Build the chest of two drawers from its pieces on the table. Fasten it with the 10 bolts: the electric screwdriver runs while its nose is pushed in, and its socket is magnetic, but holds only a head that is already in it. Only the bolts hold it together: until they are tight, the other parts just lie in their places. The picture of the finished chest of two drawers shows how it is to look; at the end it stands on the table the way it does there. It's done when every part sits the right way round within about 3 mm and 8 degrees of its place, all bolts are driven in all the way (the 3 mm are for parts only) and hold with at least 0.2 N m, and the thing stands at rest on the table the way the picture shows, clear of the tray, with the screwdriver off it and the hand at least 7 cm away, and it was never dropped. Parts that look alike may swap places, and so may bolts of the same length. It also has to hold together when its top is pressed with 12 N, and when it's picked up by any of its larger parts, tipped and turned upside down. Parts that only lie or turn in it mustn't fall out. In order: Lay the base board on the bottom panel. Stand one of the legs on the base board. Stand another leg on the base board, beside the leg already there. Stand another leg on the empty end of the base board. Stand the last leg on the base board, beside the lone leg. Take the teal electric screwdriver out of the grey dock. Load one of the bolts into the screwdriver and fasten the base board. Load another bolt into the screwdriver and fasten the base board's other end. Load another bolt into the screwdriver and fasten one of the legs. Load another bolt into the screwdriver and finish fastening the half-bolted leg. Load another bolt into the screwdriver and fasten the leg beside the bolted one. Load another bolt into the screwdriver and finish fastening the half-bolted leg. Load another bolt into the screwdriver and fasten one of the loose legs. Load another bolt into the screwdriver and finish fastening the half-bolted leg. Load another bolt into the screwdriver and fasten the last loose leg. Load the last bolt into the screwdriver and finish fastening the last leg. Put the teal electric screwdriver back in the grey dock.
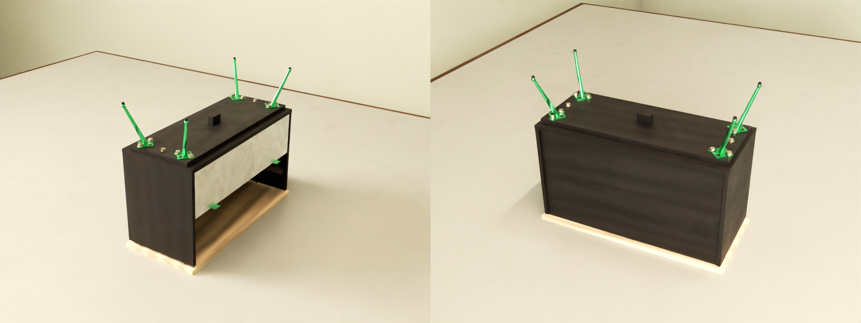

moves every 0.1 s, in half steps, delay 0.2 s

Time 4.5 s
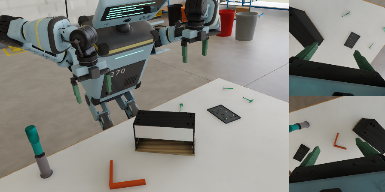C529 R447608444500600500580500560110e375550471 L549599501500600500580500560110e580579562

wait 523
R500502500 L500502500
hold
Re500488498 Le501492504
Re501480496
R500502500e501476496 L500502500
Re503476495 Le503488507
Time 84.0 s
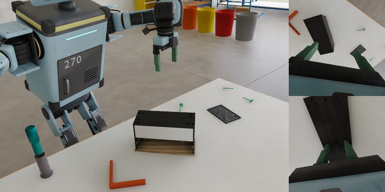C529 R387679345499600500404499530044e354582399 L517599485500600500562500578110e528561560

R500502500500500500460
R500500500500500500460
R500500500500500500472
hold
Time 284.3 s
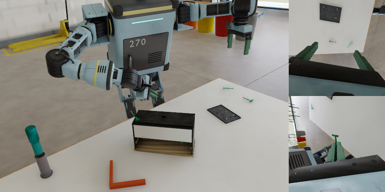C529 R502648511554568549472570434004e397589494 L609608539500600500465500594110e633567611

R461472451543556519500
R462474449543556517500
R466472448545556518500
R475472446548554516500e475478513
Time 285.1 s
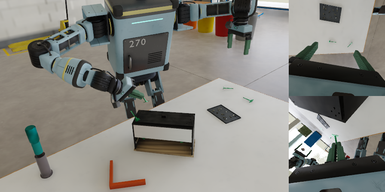C529 R488635488574557537433567531004e382581502 L609608539500600500465500594110e633568611

R487490454539536508500
R493504468527526506500
R498514481516514503500
R500518492506506501500
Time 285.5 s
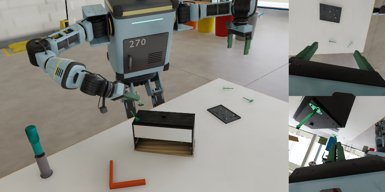C529 R484632476580551531444546569004e381581502 L609607539500600500465500594110e633567611

R500516500502502500500
hold
hold
hold
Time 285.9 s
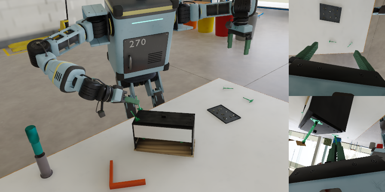C529 R484635474581551530447542574004e382582502 L609608539500600500465500594110e633568611

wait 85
R502504498
R504512499
R504516499
R502514498
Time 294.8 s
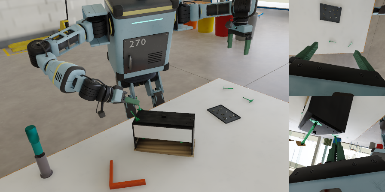C529 R484636474581551530447542574004e382583502 L609607539500600500465500594110e633568611

R500508498
R500506500
hold
R500504498
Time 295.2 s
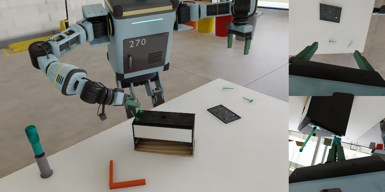C529 R485638474581550530447542574004e383584501 L609607540500600500465500594110e633567611

hold
R502504500
hold
R500502502
hold
R498502502
hold
R496502499
hold
R498502498
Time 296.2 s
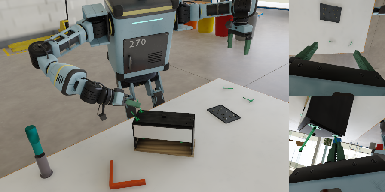C529 R485638474581550530447542574004e383584502 L609608539500600500465500594110e633568611

hold
R501502496
R500502498
hold
R498502500
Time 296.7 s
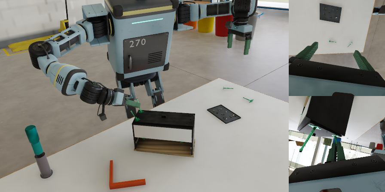C529 R485638474581550530447542574004e383584501 L609607540500600500465500594110e633568611

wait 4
Re494552519
hold
hold
hold
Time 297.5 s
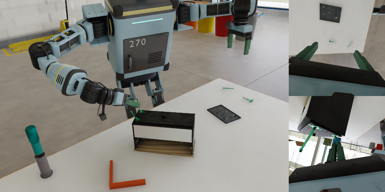C529 R485638474581551530446542573004e382590504 L609607539500600500465500594110e633567611

hold
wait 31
R500502500500500500518
hold
hold
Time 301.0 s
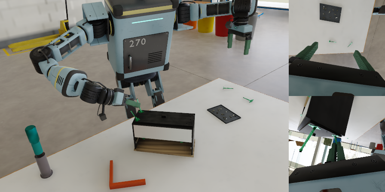C529 R485638474581550530447542574004e382591504 L609608540500600500465500594110e633567611

hold
hold
R495496497
R487492493
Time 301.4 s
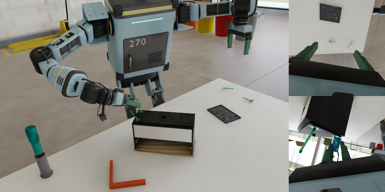C529 R485639474581550530447542574022e382591504 L609607539500600500465500594110e633567611

R478484489
R468478487
R468478487
R473484492
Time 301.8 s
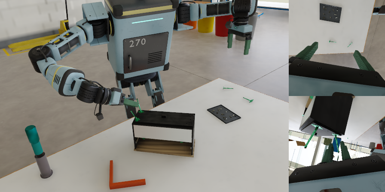C529 R480636472581550530447542574022e380589505 L609607539500600500465500594110e633567611

R485490495
hold
hold
hold
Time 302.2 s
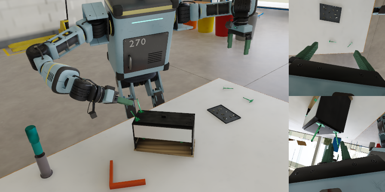C529 R477633471581550530447542574022e378587506 L609607539500600500465500594110e633567611

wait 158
L502502500500500500460
L508510502499502504460
L517524506500504510460
L534542511500506518460
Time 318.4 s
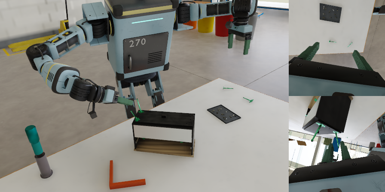C529 R477633471581550530447542574022e378587506 L609608540499600500465500594089e633568612

L548558516498510526460
L553570522498510530470
L549576527497512532500
L542580534497512534500
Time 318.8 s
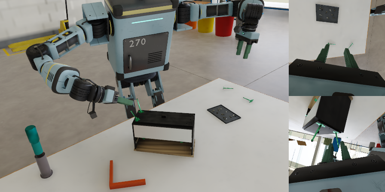C529 R477633471581550530447542574022e378587506 L618620543481598500472495596032e633571620

L536580542497512534500
L532580550495510534500
L529580553493510531500
L526578553493510531500
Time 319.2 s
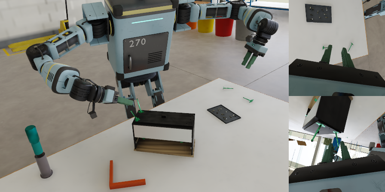C529 R477633471581550530447542574022e378587506 L626638552456590500482491598030e632575625

L520576551493512533500
L513576556493510533500
L505576560491510533500
L494572568491510533500
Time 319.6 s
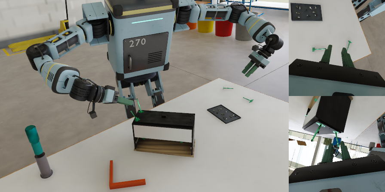C529 R477633471581550530447542574022e378587506 L631654563435576500492493599030e632580624

L485568570491508531500
L479560559493506525500e496534481
L479552542494504519500
L483536523497504512500
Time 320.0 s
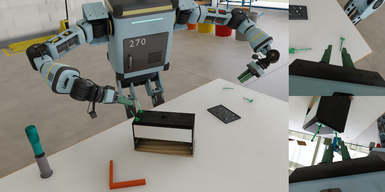C529 R477633471581550530447542574022e378587506 L628669578419559500499498600030e631588621

L485522511499502506500
L491506502
hold
L500500500
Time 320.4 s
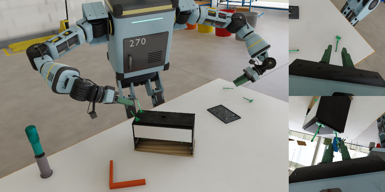C529 R477633471581550530447542574022e378587506 L625675581416554500500500600030e630591619

hold
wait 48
L500500500500500500488
L496504501
L489506502
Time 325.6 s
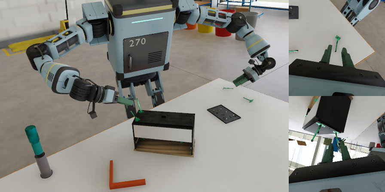C529 R477633471581550530447542574022e378587506 L625675581416554500500500600028e630591619

L482510500
L475514501500498500500
L475516501
L477514501
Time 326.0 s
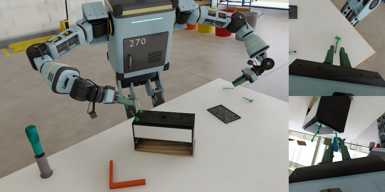C529 R477633471581550530447542574022e378587506 L622676581416554500500500600018e630591620

L482514500
L488512499
L492508500
L494504501
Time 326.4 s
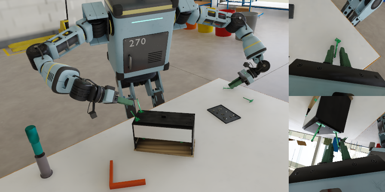C529 R477633471581550530447542574022e378587506 L618679581416554499499500600018e630592620

hold
hold
hold
hold
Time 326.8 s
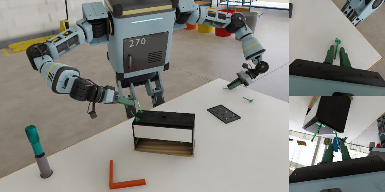C529 R477633471581550530447542574022e378587506 L617680581416554499499500600018e630592620

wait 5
L500502500
hold
L498504500
L500502500500500500482
hold
hold
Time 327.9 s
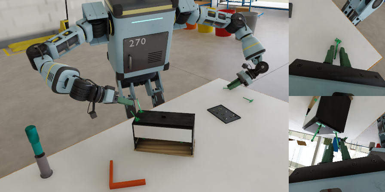C529 R477633471581550530447542574022e378587506 L617680581416554499499500600018e630592620

R500500500
hold
hold
hold
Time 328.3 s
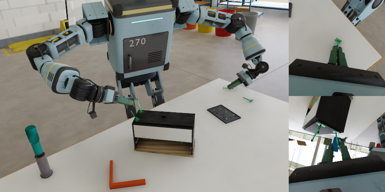C529 R477633471581550530447542574022e378587506 L617680581416554499499500600004e630592620

hold
hold
Le497514514
hold
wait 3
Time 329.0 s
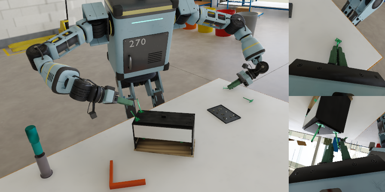C529 R477633471581550530447542574022e378587506 L617680581416554499499500600004e630594622

hold
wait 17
L498494502
L498482500
L504466493
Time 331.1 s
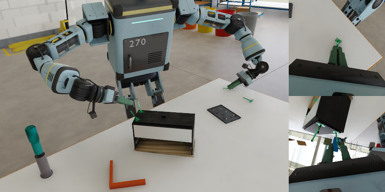C529 R477633471581550530447542574022e378587506 L617680581416554499499500600004e630594622

L514456484
L524454472
L530458464
L526470467
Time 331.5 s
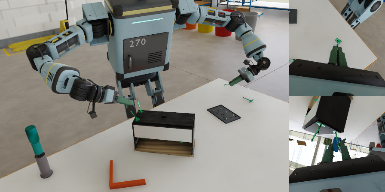C529 R477633471581550530447542574022e378587506 L619672578416555499499500600004e630590624

L518482475
L509492488
hold
hold
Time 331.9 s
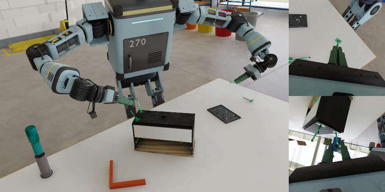C529 R477633471581550530447542574022e378587506 L624667572416554499499500600004e631590620

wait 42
B501497501
B501493503
B502489506
B503486508
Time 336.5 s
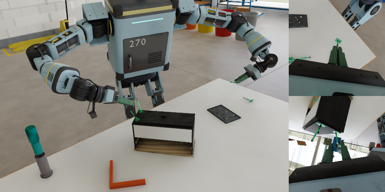C529 R477633471581551530447542573022e377587505 L623667573416554499499500600004e630590620

B504482509
B504478510
B505475512
B506473514
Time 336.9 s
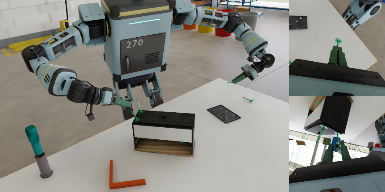C529 R474633467580551532445542572022e373587498 L618667572416554497497500600004e622590620

B506470515
B506468516
B507466517
B508464518
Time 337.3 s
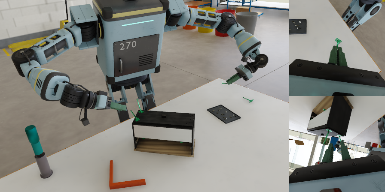C529 R469633459579551535442542570022e367587486 L608667571416554493492500600004e610590619

B508463519
B508462519
B508462519
B508462519
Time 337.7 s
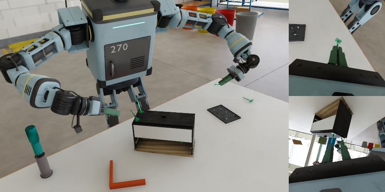C529 R463633449577550540438542566022e360587470 L596667569417554489487500599004e595590617

B508462519
B508463519
B507464518
B507465517
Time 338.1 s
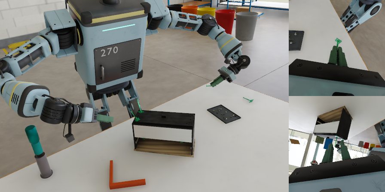C529 R458633439574550544434542563022e353587454 L583667566418554484481500598004e580590614

B507467516
B506470515
B506473514
B505475513
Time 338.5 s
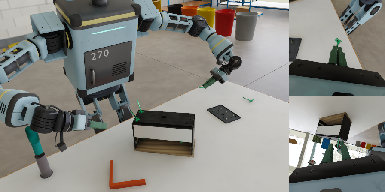C529 R453633429572550548431542559022e348587439 L572667562419554480476500597004e567590610

B504478511
B504481509
B503485508
B502489506
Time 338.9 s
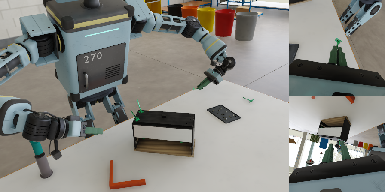C529 R450633422570550550429542557022e346587429 L565667560419554477472500596004e558590608

B501493504
B501496502
hold
hold
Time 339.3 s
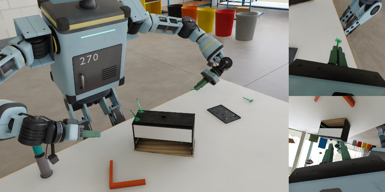C529 R449633419569550552428542556022e345587426 L562667559420554475471500596004e555590607

hold
L500500500
hold
hold
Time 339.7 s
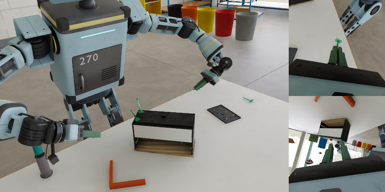C529 R450633419569550552428542555022e345587425 L562667559420554475471500596004e555590607

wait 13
L499498496498500500500
L497496485495500495500
L494490470488502489500
L489480447479502481500
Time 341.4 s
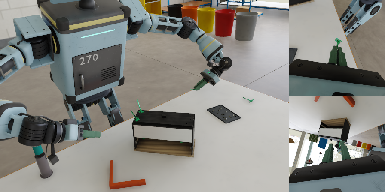C529 R450633419569550552428542555022e345587425 L561667558420555475471501596004e555590607

L485474427471504475500
L483470417467504471500
L482468412468504469500
L480470414469506465500
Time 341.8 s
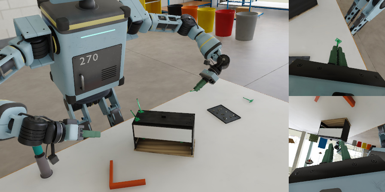C529 R450633419569550552428542555022e345587425 L559663545428561467475522594004e554585611

L478470413471508465500
L478466411471508463500
L478466411473508464500
L478466411475508462500
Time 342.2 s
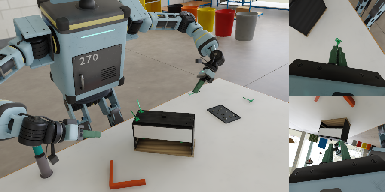C529 R450633419569550552428542555022e345587425 L554656526443569455489547587004e554583612

L480468410476508460500
L482466410478510460500
L482464412480510459500e515504460
L484462415483510457500
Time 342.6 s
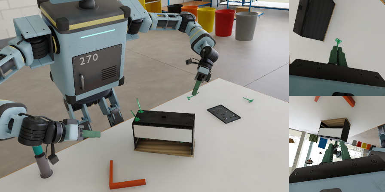C529 R450633419569550552428542555022e345587425 L550649507461574445511563577004e556584607

L485460417483510457500
L485464417485510456500
L485464417487510456500
L483462417489510455500
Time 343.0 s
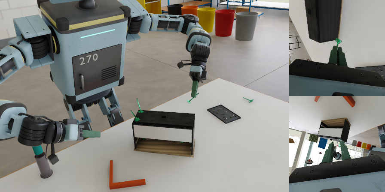C529 R450633419569550552428542555022e345587425 L546640488481576437538565566004e559586596

L483464419491510455500
L483470425495510458500
L485482435495508464500
L489500455497504475500
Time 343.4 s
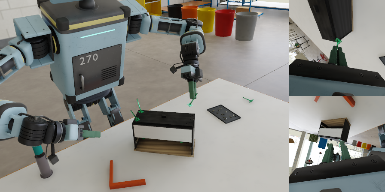C529 R450633419569550552428542555022e345587425 L542633470500574433563552558004e561589580

L493514474499502485500
L498518489
L501516496
hold
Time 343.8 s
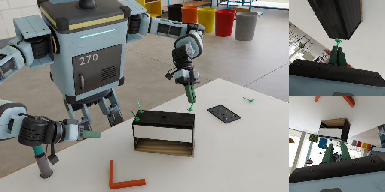C529 R450633419569550552428542555022e345587425 L540633461510572431572542555004e560591572

hold
hold
hold
hold
hold
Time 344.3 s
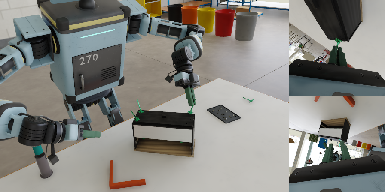C529 R450633419569550552428542555022e345587425 L540635461510572431572542555004e560592571

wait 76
L500506500
L500514502
L500518502
L500516500
L500510500
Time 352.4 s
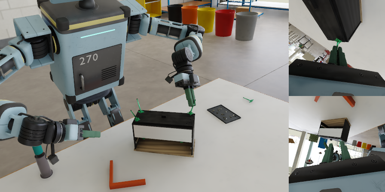C529 R450633419569550552428542556022e345587425 L540637461510572431572542555004e560593572

L500506500
L500504500
L500502498
hold
